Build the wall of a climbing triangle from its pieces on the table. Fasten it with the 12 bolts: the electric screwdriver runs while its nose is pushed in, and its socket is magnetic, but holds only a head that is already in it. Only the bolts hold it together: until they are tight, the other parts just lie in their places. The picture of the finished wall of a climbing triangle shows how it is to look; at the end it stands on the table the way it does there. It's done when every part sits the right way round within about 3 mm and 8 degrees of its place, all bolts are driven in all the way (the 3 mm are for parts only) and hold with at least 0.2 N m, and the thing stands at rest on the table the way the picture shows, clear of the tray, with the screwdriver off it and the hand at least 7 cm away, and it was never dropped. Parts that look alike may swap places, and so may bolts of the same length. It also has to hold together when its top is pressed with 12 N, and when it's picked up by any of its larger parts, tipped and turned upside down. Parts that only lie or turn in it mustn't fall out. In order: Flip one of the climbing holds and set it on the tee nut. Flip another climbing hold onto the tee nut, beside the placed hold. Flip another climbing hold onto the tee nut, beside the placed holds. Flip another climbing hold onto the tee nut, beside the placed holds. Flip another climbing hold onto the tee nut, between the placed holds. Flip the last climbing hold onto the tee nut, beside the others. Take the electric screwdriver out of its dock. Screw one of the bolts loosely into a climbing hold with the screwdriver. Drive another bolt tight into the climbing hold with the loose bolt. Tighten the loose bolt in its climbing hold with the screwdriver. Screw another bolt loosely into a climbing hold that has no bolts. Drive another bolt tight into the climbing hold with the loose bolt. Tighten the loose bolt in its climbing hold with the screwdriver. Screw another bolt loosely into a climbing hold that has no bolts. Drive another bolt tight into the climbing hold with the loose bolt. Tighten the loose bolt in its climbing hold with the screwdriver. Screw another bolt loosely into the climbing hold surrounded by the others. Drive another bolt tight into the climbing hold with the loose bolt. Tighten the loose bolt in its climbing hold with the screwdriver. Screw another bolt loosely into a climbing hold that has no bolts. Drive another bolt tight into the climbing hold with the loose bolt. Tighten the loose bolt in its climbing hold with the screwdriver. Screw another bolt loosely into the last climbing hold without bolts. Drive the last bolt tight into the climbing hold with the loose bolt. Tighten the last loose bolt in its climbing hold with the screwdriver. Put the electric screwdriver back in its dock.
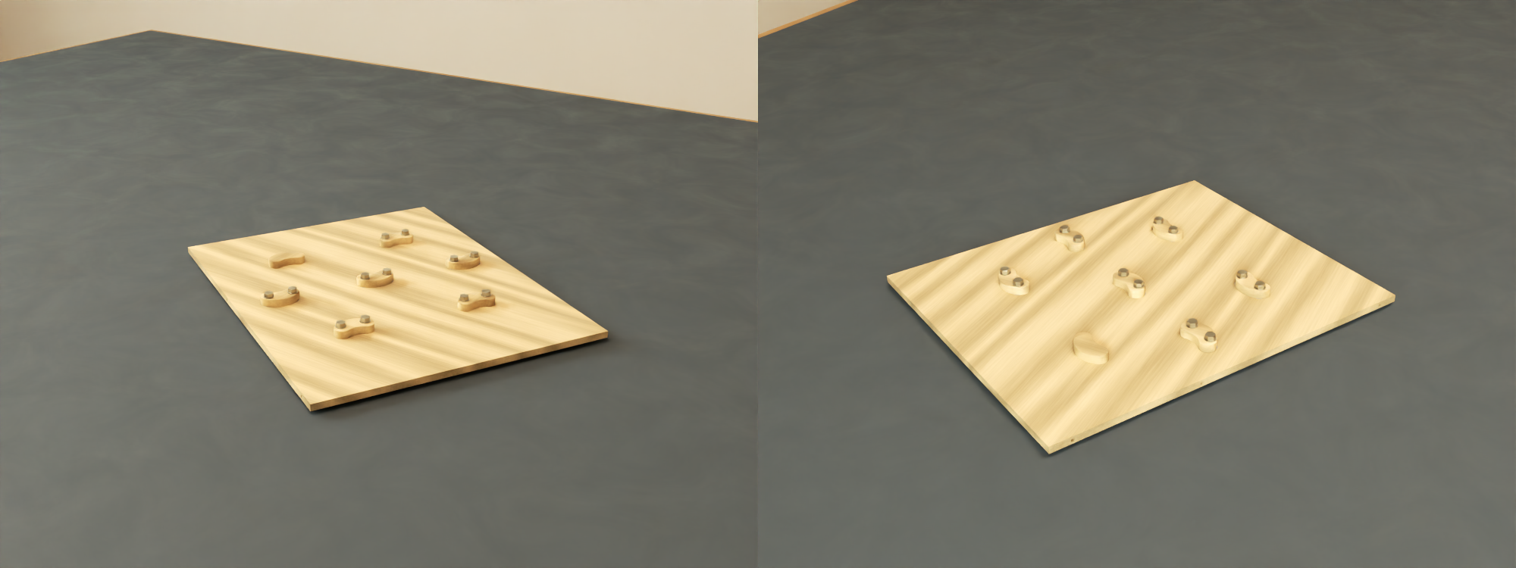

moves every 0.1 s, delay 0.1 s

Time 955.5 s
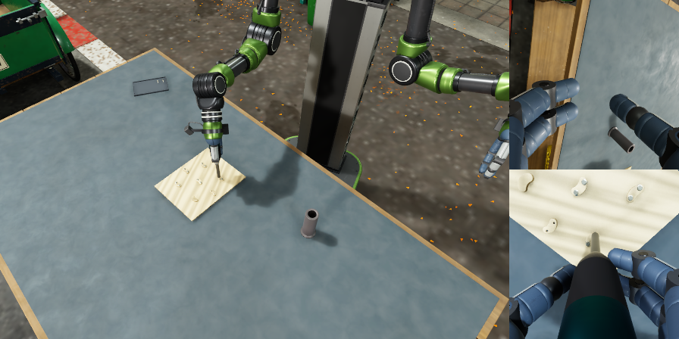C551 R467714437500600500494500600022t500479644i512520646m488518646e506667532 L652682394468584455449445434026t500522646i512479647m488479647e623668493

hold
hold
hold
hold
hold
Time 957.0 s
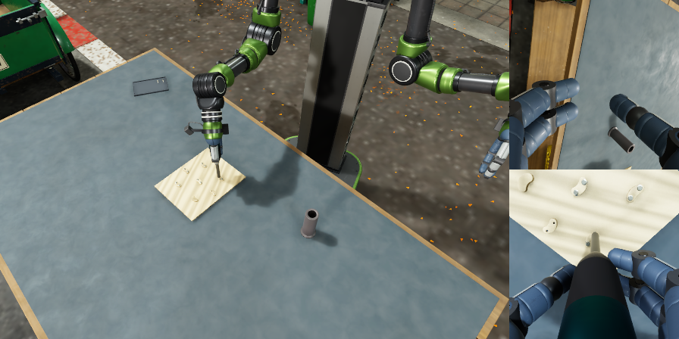C551 R467714437500600500494500600022t500479644i512520646m488518646e506667532 L652682394468584455449445434026t500522646i512479647m488479647e623668493

hold
R500505502
R500502501501500501500
R504501496505500505500
R511501488512500511500
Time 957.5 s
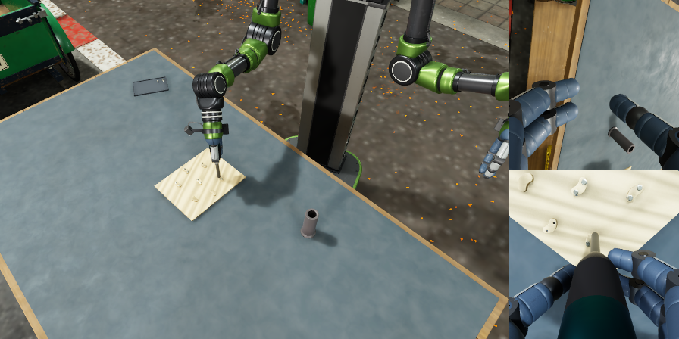C551 R467714437499600500494500600022t500479644i512520646m488518646e506667532 L652682394468584455449445434026t500522646i512479647m488479647e623668493

R518504481518500517500
R523506476522500522500
R524507477522500523500
R521504480520500521500i500482493
R515499486515500516500
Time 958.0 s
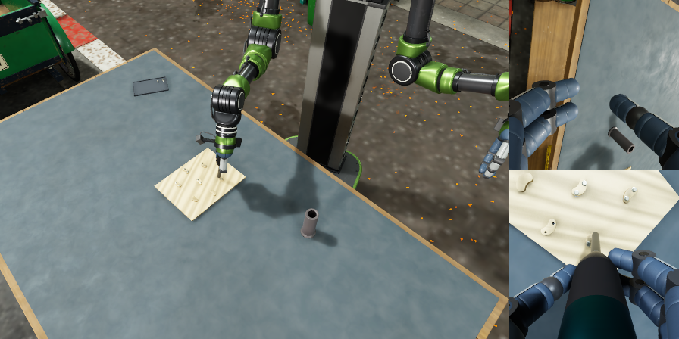C551 R473715431480596522496477597022t500480644i512520646m488518646e507663519 L651682394468584455449445434026t500522646i512479647m488479647e623668493

R509492493
R501488500500500501500
R494483507491500492500
R488484514482500483500
R482486518476500477500
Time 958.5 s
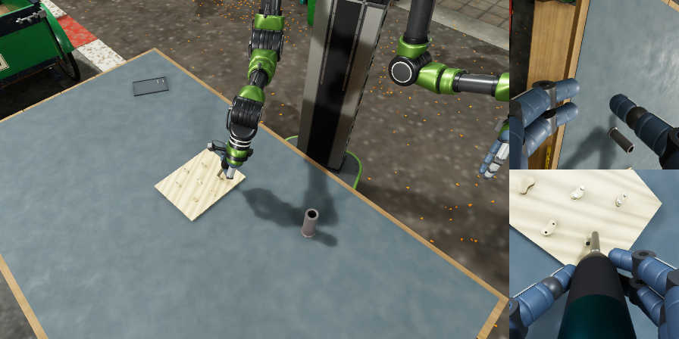C551 R476713428470590531499467594022t500479644i512520646m488518646e509661513 L651682393468584455449445433026t500522646i512479647m488479647e623668493

R481490518475500476500
R483494516478500480500
R489499512484500486500
R494502508491500492500
R498504504
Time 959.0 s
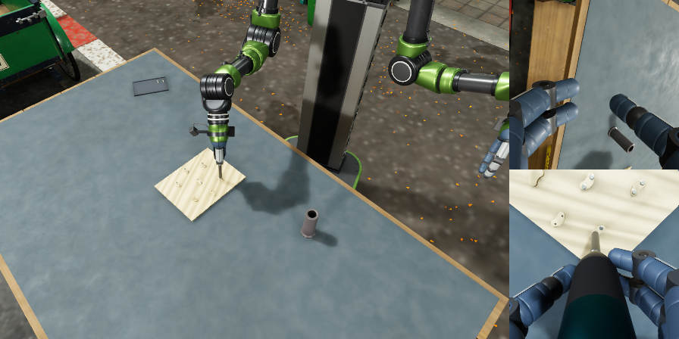C551 R470710433496600503494496600022t500479644i512520646m488518646e506666528 L651681394468584455449445434026t500522646i512479647m488479647e623668493

R500505502
R500505501
R500505501
R500506502
R500507502
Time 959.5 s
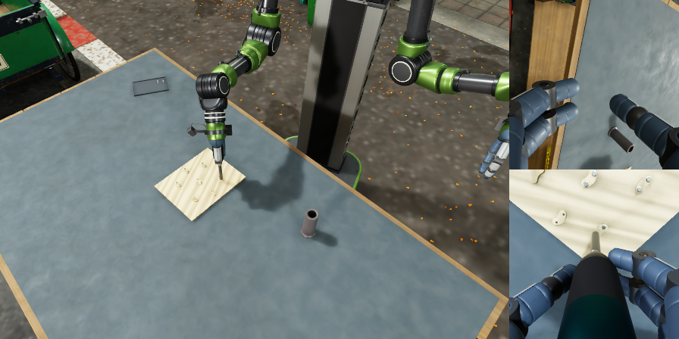C551 R470712434499600500493500600022t500480644i512520646m488518646e506666530 L651682394468584455449445434026t500522646i512479647m488479647e623668493

R500507502
R500507502
hold
Ri500481493
hold
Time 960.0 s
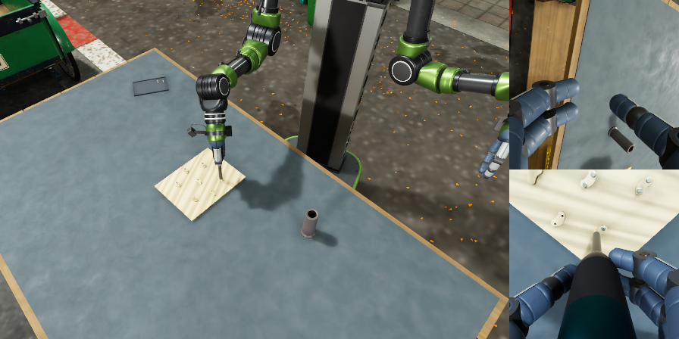C551 R470713434499600500494500600022t500480644i512521646m488518646e506666530 L651682394468584455449445434026t500522646i512479647m488479647e623668493

R500506501t500518493
R499506503
R499505503
hold
hold
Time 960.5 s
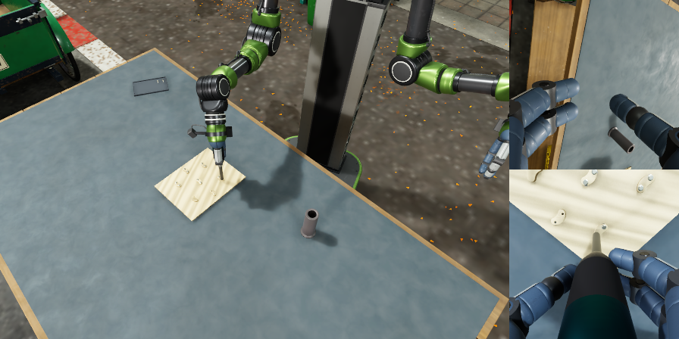C551 R470713434500600500493500600022t500480644i512521646m488518646e506666530 L652682394468584455449445434026t500522646i512479647m488479647e623668493

R499505503
R499506502
hold
hold
hold
